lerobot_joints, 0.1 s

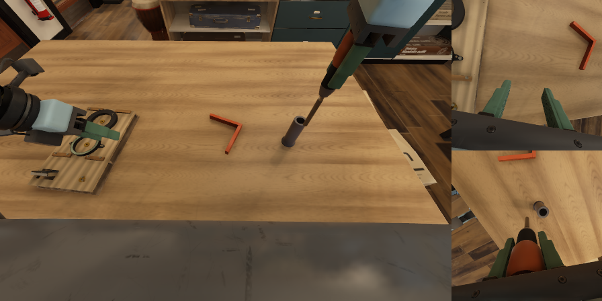R joints 142 42 -85 104 -70 105 -10, 475 -199 295, 0 0 -100, 97 -26 0, 37. L joints 122 82 -83 135 93 -70 -135, 421 289 170, 31 -31 -90, -17 -95 27, 50. Torso joints 347. Base. Camera 202 0 471, 51 1 -86, 1 -100 0
{"right_j1.pos": 142.0, "right_j2.pos": 42.3, "right_j3.pos": -84.6, "right_j4.pos": 103.8, "right_j5.pos": -70.2, "right_j6.pos": 104.7, "right_j7.pos": -10.3, "right_grip.pos": 33, "left_j1.pos": 122.3, "left_j2.pos": 82.4, "left_j3.pos": -82.9, "left_j4.pos": 134.7, "left_j5.pos": 92.8, "left_j6.pos": -70.0, "left_j7.pos": -134.6, "left_grip.pos": 45, "t1.pos": 346.5, "forward.pos": 0.0, "left.pos": 0.0, "turn_left.pos": 0.0}

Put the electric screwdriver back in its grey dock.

{"right_j1.pos": 142.1, "right_j2.pos": 42.2, "right_j3.pos": -84.5, "right_j4.pos": 103.8, "right_j5.pos": -70.0, "right_j6.pos": 104.8, "right_j7.pos": -10.2, "right_grip.pos": 0, "left_j1.pos": 122.3, "left_j2.pos": 82.6, "left_j3.pos": -82.9, "left_j4.pos": 134.8, "left_j5.pos": 92.8, "left_j6.pos": -69.9, "left_j7.pos": -134.7, "left_grip.pos": 45, "t1.pos": 346.6, "forward.pos": 0.3, "left.pos": -19.9, "turn_left.pos": 0.1}
